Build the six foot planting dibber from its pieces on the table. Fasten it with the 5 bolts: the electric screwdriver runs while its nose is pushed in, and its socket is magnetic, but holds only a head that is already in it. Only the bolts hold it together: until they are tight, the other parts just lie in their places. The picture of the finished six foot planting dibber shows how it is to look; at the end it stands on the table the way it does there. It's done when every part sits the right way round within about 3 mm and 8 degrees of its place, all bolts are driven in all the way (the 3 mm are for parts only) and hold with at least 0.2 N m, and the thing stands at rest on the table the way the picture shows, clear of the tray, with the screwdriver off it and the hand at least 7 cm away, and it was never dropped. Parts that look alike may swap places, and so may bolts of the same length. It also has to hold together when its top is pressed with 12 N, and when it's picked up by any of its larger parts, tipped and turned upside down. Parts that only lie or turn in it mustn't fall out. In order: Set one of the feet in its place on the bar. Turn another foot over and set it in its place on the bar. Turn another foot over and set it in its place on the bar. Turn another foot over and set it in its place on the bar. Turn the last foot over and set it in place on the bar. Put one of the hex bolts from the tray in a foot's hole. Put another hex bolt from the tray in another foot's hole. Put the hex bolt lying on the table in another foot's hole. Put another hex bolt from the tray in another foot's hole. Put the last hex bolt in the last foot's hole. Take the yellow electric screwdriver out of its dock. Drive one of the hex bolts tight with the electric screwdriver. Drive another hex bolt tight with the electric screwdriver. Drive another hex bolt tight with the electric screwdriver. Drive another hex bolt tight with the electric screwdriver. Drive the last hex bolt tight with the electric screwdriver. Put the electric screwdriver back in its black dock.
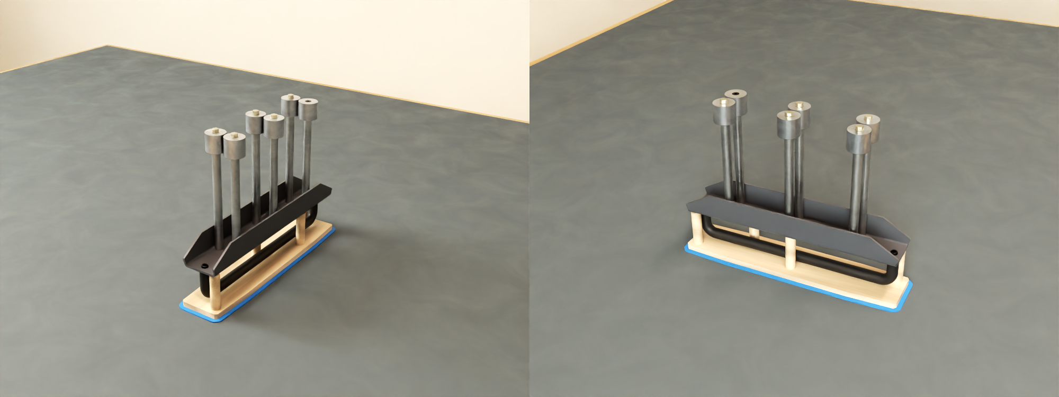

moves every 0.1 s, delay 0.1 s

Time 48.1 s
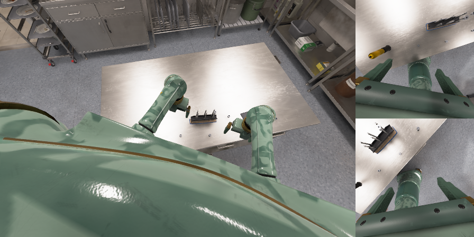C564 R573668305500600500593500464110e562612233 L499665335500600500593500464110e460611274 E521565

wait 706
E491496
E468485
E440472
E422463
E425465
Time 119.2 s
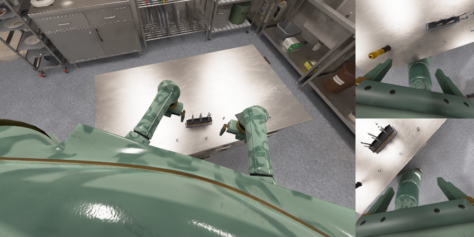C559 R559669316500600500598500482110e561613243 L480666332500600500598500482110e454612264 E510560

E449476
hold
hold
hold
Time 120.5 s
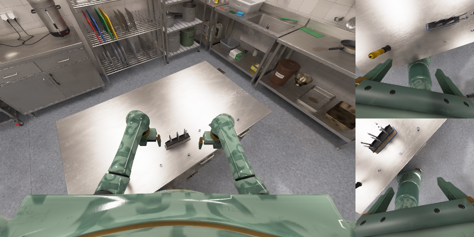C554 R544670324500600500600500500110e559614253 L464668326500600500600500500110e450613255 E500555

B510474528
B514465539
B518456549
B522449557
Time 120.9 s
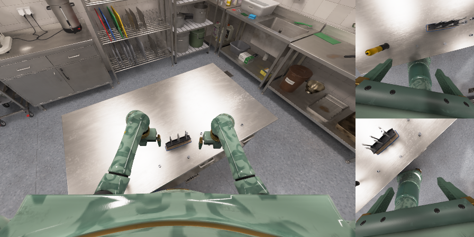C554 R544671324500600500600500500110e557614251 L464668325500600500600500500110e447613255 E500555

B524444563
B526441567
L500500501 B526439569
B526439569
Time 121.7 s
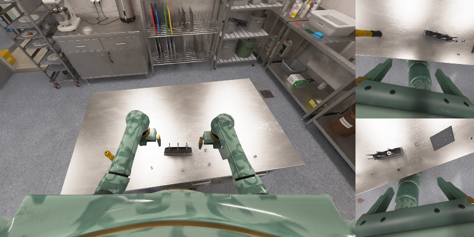C554 R543671324499600499600501500110e558614253 L463668325500600500600500500110e448613254 E500555

B513467537
B509477525
B505488513
hold
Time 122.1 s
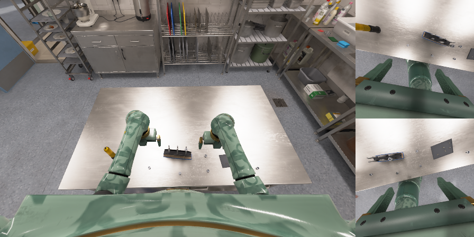C554 R543671324499600499600501500110e558614253 L463668325500600500600500500110e448613254 E500555

hold
hold
hold
hold
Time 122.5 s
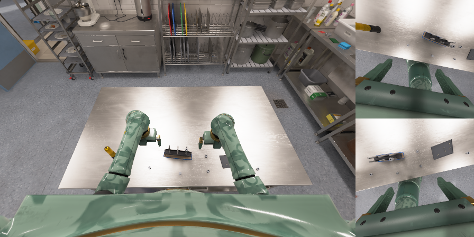C554 R544671324500600500600500500110e559614253 L463668325500600500600500500110e449613254 E500555

hold
hold
hold
hold
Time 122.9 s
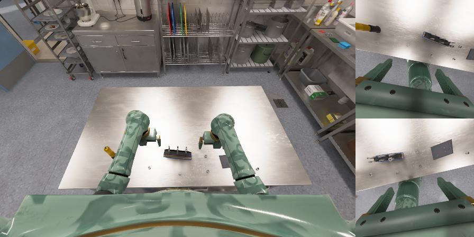C554 R544671324500600500600500500110e559614253 L463668325500600500600500500110e449613254 E500555

hold
hold
hold
hold
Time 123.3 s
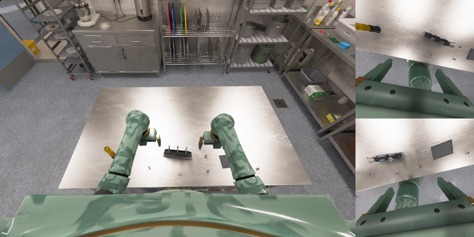C554 R544671324500600500600500500110e559614253 L463668325500600500600500500110e449613254 E500555

hold
hold
hold
hold
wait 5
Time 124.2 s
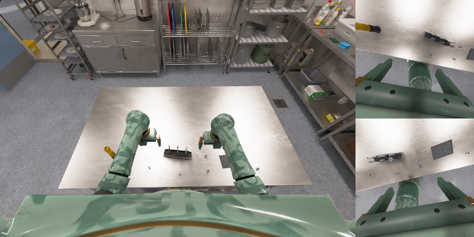C554 R544671324500600500600500500110e559614253 L463668325500600500600500500110e449613254 E500555

R500499500
R495495504501500501500
R484486512503499503500e502498509
R470474521506498504500e506495518
R458462526508496506500e509493525
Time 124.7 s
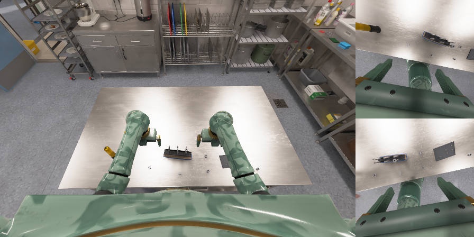C554 R537665328497600504600503501110e560613257 L463668325500600500600500500110e449613254 E500555

R448453524508495508500e509490531
R443449516506493508500e511486536
R441449505504492507500e512482539
R446454492502491505500e513478540
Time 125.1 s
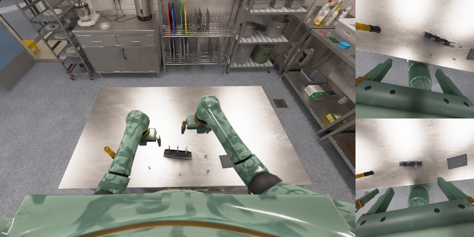C554 R515645335486598513599513511110e563608271 L463668325500600500600500500110e449613254 E500555

R456463479499490502500e515476539
R469473469496491498500e515474536
R483484465494493495500e514474532
R495492466493494493500e513474528
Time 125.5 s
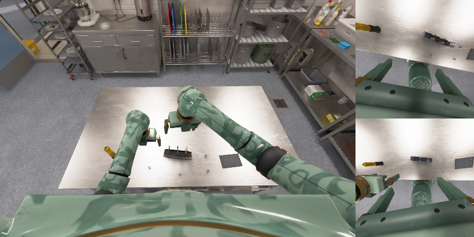C554 R501633324487599508597511523110e569598285 L463668325500600500600500500110e449613254 E500555

R505497469493496491500e512477523
R510499475494498491500e509481517
R510501482496499493500
R506501490497499496500e504492507
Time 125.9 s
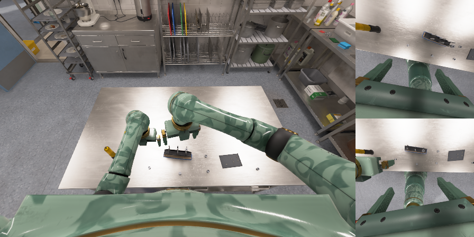C554 R504633314498600501597501526110e573591292 L463668325500600500600500500110e449613254 E500555

hold
R500499499
hold
hold
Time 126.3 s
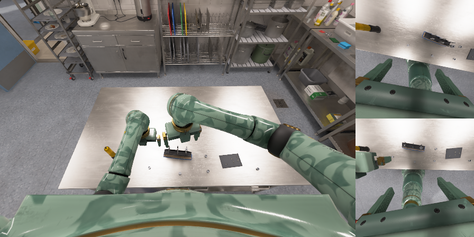C554 R504633313500600499597500526110e573589293 L463668325500600500600500500110e449613254 E500555

hold
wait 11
L499496503501500500500
L498488510503499499500e489499506
L497476520506499498500e476498513
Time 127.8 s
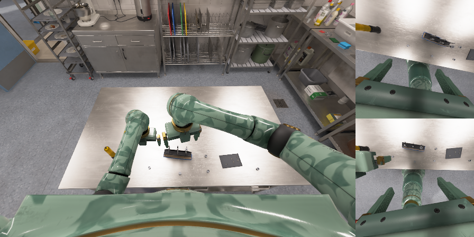C554 R504633313500600499596500526110e573589293 L463664328501600503600499501110e448613255 E500555

L496464527508499497500e465495520
L496456527509499496500e456491524
L496451520507500496500e447485527
L495452507504502497500e442479527
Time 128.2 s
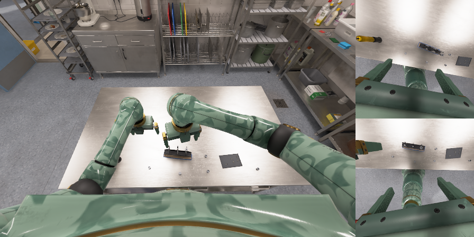C554 R504633313500600499596500526110e573589293 L462649337505599514600495501110e431610264 E500555

L492458493500503498500e441473525
L488467481495502500500e443469521
L483475473492501502500e449468517
L480482470490500504500e457469511
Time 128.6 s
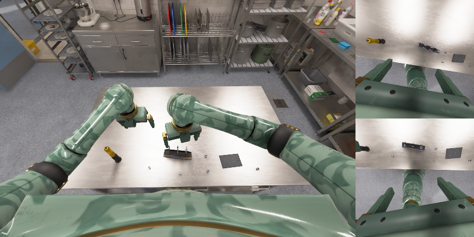C554 R504633313500600499597500526110e573589293 L456633329504600509600497499110e408598273 E500555

L481488472491499504500e467474507
L486492479493499503500
L493497488495500501500
hold
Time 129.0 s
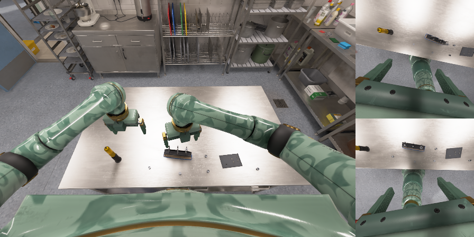C554 R504633313500600499597500526110e573589293 L451631323500600501600500500110e398591274 E500555

hold
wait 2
L500499499
hold
hold
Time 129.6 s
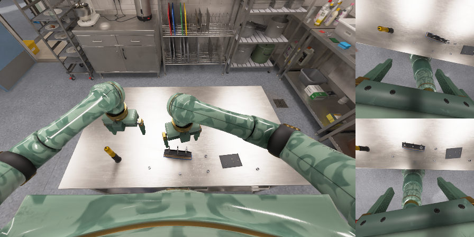C554 R504633313500600499597500526110e573589293 L451631322500600500600500500110e398590274 E500555

hold
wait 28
R500502499e502498503 L500502500e496496503
R500505499e503497506 L500505500e494496505
R501509500e504500507 L500509500e493499505
